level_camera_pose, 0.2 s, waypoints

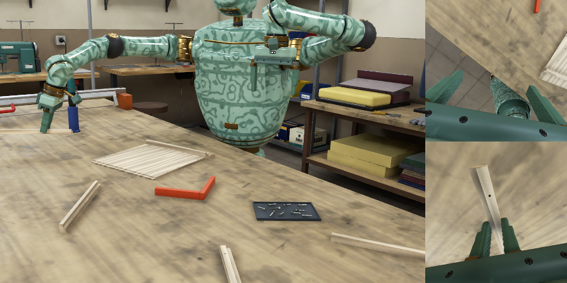R -556 357 1435, -30 95 -1, 3 0 -100, 19. L 181 187 1278, -1 100 0, -90 -1 44, 110. Base. Camera 439, 0 26 96, 100 -2 0
R361589609470595499503500400019 L545547569499600500410499544110 B500500500

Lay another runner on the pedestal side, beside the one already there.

R372585607471596503493501400000
